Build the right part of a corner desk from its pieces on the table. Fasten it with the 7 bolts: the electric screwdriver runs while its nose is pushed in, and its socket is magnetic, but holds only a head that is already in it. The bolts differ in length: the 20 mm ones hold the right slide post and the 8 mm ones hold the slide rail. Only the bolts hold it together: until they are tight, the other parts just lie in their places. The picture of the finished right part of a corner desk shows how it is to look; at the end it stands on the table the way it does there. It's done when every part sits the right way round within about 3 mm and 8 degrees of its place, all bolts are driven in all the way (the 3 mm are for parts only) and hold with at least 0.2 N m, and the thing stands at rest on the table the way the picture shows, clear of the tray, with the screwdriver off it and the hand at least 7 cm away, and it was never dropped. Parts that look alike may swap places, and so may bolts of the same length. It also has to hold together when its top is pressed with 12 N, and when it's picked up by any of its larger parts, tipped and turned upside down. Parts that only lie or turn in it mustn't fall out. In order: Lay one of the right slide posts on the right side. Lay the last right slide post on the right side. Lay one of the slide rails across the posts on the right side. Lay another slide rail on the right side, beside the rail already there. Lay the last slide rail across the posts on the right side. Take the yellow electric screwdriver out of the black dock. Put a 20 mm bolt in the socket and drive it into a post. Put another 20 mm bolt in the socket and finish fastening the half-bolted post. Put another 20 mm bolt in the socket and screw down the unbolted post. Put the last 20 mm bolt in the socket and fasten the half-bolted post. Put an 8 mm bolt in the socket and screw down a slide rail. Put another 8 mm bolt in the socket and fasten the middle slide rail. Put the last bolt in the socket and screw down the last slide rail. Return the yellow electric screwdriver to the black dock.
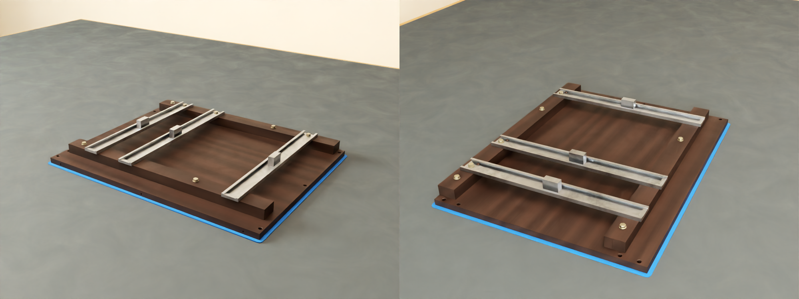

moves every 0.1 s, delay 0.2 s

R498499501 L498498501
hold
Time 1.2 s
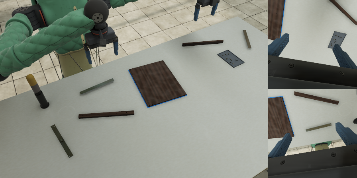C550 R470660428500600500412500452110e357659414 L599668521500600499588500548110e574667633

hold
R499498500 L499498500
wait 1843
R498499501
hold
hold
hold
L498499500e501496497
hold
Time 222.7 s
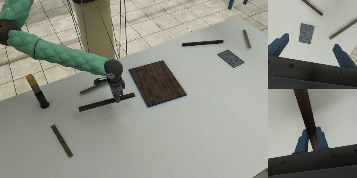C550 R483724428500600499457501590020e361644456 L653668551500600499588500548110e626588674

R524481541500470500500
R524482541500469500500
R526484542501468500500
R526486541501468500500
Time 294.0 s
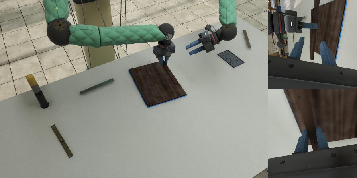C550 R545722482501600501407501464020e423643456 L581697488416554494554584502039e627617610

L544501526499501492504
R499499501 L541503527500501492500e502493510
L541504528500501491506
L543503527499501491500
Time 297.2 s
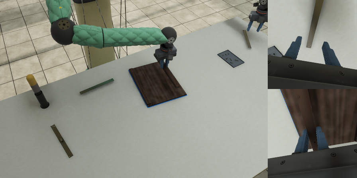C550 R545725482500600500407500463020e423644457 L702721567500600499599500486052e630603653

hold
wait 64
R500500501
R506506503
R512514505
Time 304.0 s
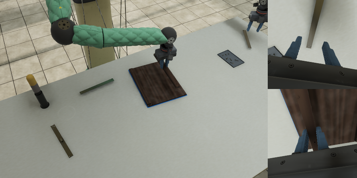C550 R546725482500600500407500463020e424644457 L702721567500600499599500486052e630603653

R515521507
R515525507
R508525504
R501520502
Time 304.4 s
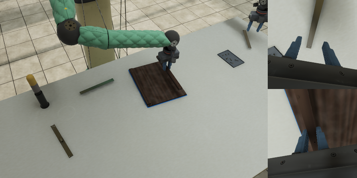C550 R552734484500600500407500463020e431648462 L702721567500600499599500486052e630603653

R498514500
R498510500
R498506500
R499503500
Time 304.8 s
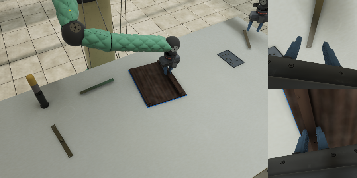C550 R552741485500600500407500463020e432651464 L702721567500600499599500486052e630603653

hold
R500500501
R499499501
R498499501500500499500
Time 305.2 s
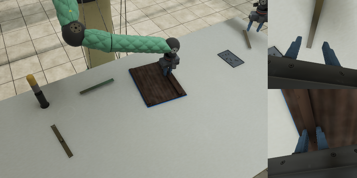C550 R553742485500600500407500464020e432652464 L702721567500600499599500486052e630603653

hold
R498499499
hold
R499499499
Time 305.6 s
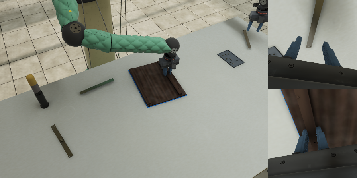C550 R552743485500600500407501464020e432652464 L702721567500600499599500486052e630603653

R500499500
hold
R500499501 L499498500
R499500501
hold
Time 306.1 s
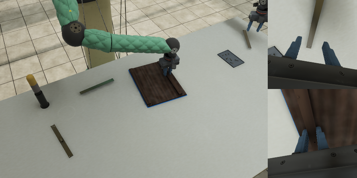C550 R553743485500600500407500464020e432652464 L702721567500600499599500486052e630603653

hold
hold
hold
hold
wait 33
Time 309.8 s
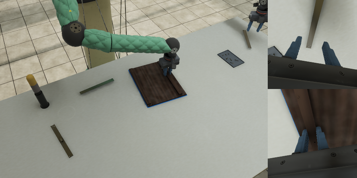C550 R553743485500600500407500464020e432652464 L702721567500600499599500486052e630603653

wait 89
R499500500500500500516
hold
hold
hold
hold
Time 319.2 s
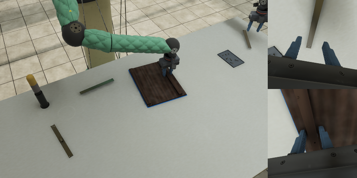C550 R553743484500600500407500464036e432652464 L702721567500600499599500486052e630603653

R498496501
R498494501
R499491500
R498487499
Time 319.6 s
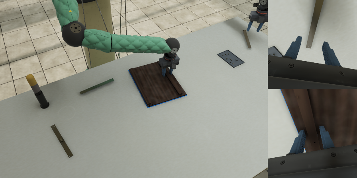C550 R552742485500600500407500464036e432652464 L702721567500600499599500486052e630603653

R496481499
R493475498501503497504
R488468494505508492500e475500491
R482464491509514487500
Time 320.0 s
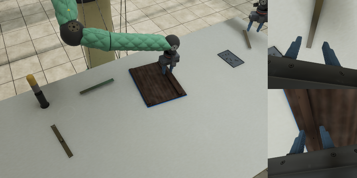C550 R551735484502600501406502466039e429649461 L702721567500600499599500486052e630603653

R478462488512519483500
R476463487515521482500
R475466486518521482500
R476467486520520483505
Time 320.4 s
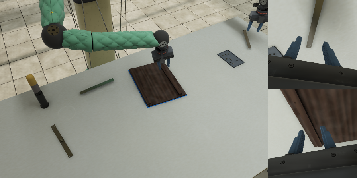C550 R543720479526596513404527492040e404651457 L702721567500600499599500486052e630603653

R478467487521520483500
R479468488522519484504
R479471488524517485500
R478472487526516485500
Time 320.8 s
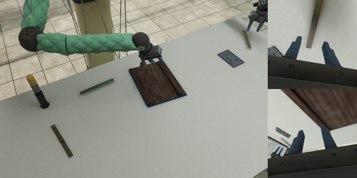C550 R535708474550582527414544525045e384655458 L702721567500600499599500486052e630603653

R478472488526515486500
R479472488527513487500
R479472489528511487500
R479472489530510488500
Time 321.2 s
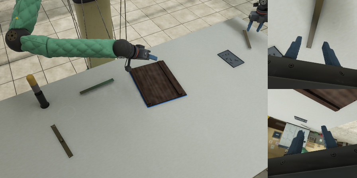C550 R526696469571558539432543560044e363661465 L702721567500600499599500486052e630603653

R480473489530508488505
R480474489530507488500
R483477491528504489500
R489481493524502491497
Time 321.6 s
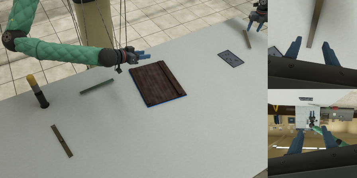C550 R518684464585526547448521583049e351669475 L702721567500600499599500486052e630603653

R496487497517501494500
R499492500510501496500
hold
R499499500501500499500
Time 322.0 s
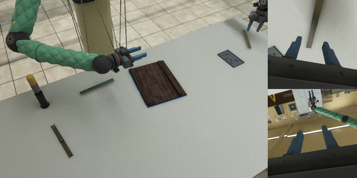C550 R515677462588502548452500588046e350679484 L702721567500600499599500486052e630604652

hold
hold
hold
hold
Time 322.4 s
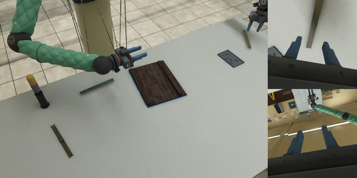C550 R515677462588501548452499588046e350680485 L702721567500600499599500486052e630603652

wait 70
L498499500500500500496
L498505496
L498512491500500500489
L497521486
L496527484500500499497
L496530486e499521465
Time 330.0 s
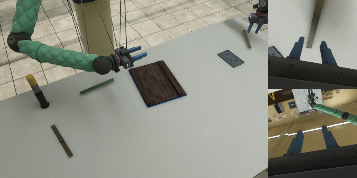C550 R515677462588501548452499588046e350680485 L702724565499600499599500486041e630605649

R498498501 L497528491
L498524496
L498519500
L498513501
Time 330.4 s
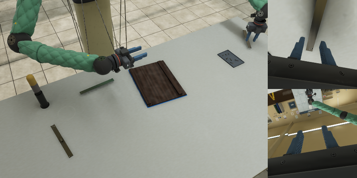C550 R515677462588501548452499588046e350680485 L701739559500600500599500486038e629614638

L498509500
hold
hold
hold
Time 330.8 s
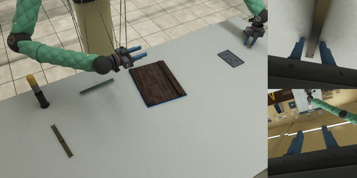C550 R515677462588501548452499588046e350680485 L701745559500600499599500486038e629617636

L498498501500500500462
hold
hold
hold
hold
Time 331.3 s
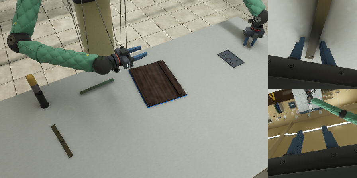C550 R515677462588501548452499588046e350680485 L701745559500600499599500486032e629617636

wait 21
R500499502 L499496500
R506499504 L498492500
R513499508 L495486499
R520499513 L489478496
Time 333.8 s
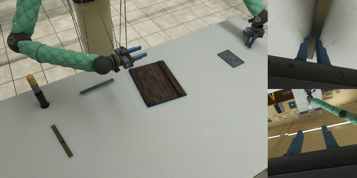C550 R515677462588501548452499588046e350680485 L701745559500600499599500486020e629617636

R524498516 L481471492500499500500e502486502
R525498515 L472468487500497500500
R522499513 L464469483500493500500
R516500510 L459475480501485500500
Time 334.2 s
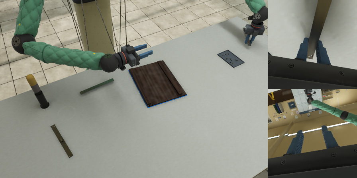C550 R525676467588501548452499588046e359681484 L695735556500600499599500487020e630609642

R510497506 L457477479501478500500
R504498503 L455480478500473500500e502493494
L455481478500470501500
L454482479500469501500
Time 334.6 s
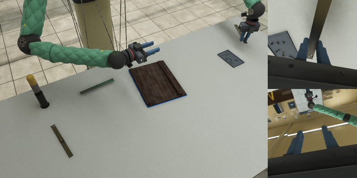C550 R532677471588501548452499588046e363683484 L678726547501600500599499512020e630604646

L454484479500469500500
L454485479500468500500e501498485
L454485478500468501500
L452486475499468504500
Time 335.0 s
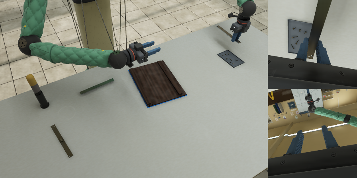C550 R532677471588501548452499588046e363683484 L659719537501600500583499555020e631601645

L450487474498467507500e501503481
L450487475498468509500
L451487475497470512500
L450488475497470514500
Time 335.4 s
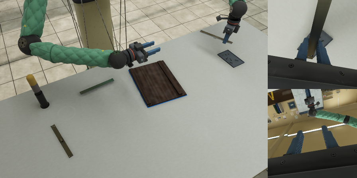C550 R532677471588501548452499588046e363683484 L641715528496600498553504585020e631601642

L450490476498470516500e500507484
L449490476499472518500
L448489475499474520500
L449488475499476522500e498511485
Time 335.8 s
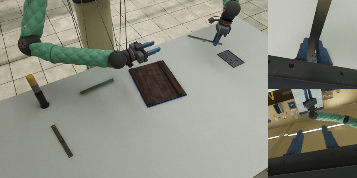C550 R532677471588501548452499588046e363684483 L618710516477597488504513599020e631603637

L448489475499478523500
L449489476499481524500
L449490477498485524500
L449487476496489525500e496524485
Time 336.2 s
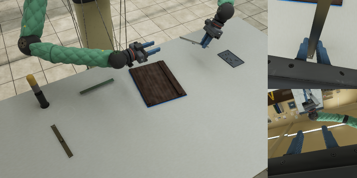C550 R532677471588501548452499588046e363683484 L600706506457587477470510595020e631606635

L448487475493493525500
L448487474490497524500
L450486474487499524500
L450485474486500525500e484549483
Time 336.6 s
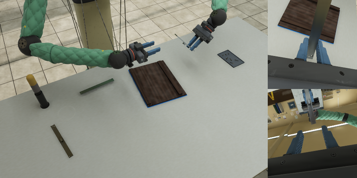C550 R532677471588501548452499588046e363683483 L575701494431563463452499588020e628619630

L452485475485499525500
L456486476486499525500
R499499501 L461489480487499523500
L471492485489499518500
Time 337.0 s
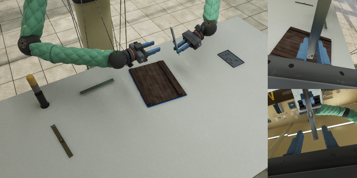C550 R532677471588501548452499588046e363683484 L555696483415527454452500588020e621640625

L483495492493499512500e478541493
hold
L497499500498500502500
L499498500499500500500
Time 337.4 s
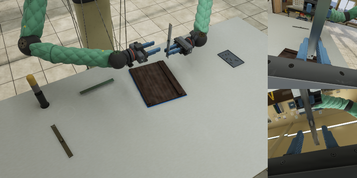C550 R532677471588501548452499588046e363683483 L545693477412501452452499588020e613655624

hold
hold
hold
hold
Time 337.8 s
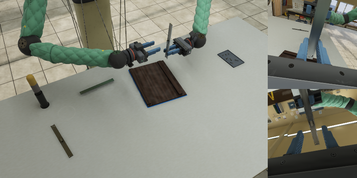C550 R532677471588501548452499588046e363683483 L545693477412500452452500588020e613655623

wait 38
R501498501500500500484
R507498504499501500500
R514497507499501500473
R519497510
R521497511500501500500
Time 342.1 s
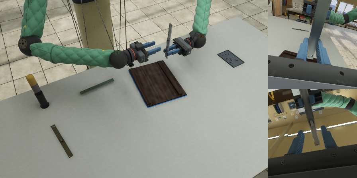C550 R534677472588501547453500588021e366683483 L545693477412500452452500588020e613655623

R519498511
R515498509
R511499506
R507499504
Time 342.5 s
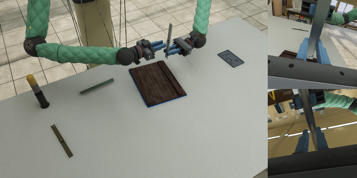C550 R542676476588501547453500588019e371684483 L545693477412500452452500588020e613655623

hold
hold
R498499501500500500481
hold
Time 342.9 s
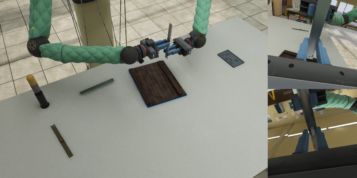C550 R546676478588501547453500588019e375685482 L545693477412500452452500588020e613655623

R499498501
hold
R499498500
hold
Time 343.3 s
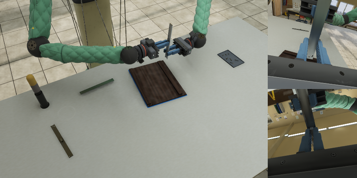C550 R546676478588501547453500588007e375685482 L545693477412500452452500588020e613655623

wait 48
L499499501500500500528
hold
hold
hold
hold
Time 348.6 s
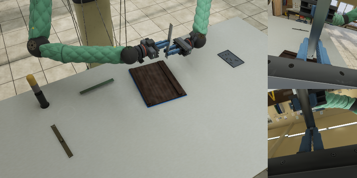C550 R546677478588502547453499588007e375685482 L545693477412500452452500588020e613655623

hold
hold
L501498502
L506498505e496506500
L512499508e495509506
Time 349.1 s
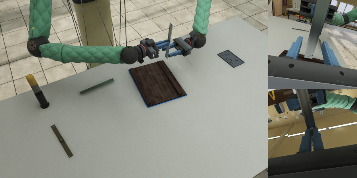C550 R546676478588501547453500588007e375685482 L545693477412500452452500588048e613655624

L517499511e494511509
R496501499498500503500 L519498512e494511510
R493503496496500508500 L519496512e494511510
R492509492493500516500 L524495514e493511512
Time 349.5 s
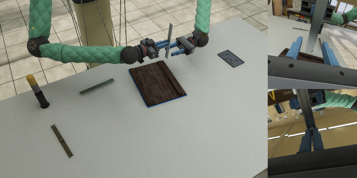C550 R546676478588501547453500588007e375685482 L550693480412500452452500588048e612657628

R494517491490500523500e501452459 L530494518e493511516
R496523490488500528500e511450459 L538495523502500495500e496505520
R499527492487501530500 L540498525506500488500e501498520
R501526490486501531500 L541501524510500481500
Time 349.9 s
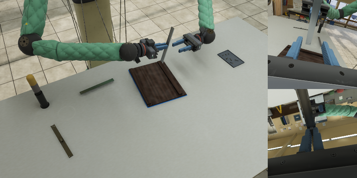C550 R544683475584530545454498589007e373665466 L563692488412501452452500588048e610661639

R501527490486501531500e539457471 L537505521513500476500
R500528490486502531500 L532505517514500473500
R500528490486502530500 L529506516515500472500
R500526490486502530500 L526505515515501472500
